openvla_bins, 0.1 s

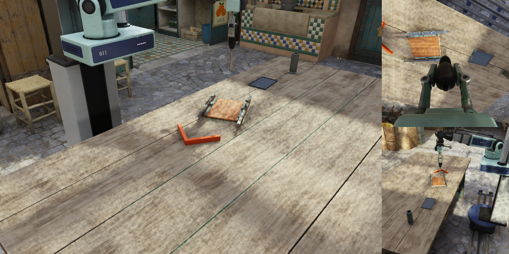R 175 -396 1304, 1 87 50, 34 -47 81, 37. Base. Camera 610, 0 -87 -50

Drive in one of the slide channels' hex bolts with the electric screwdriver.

115 136 119 128 128 128 0 128 128 128
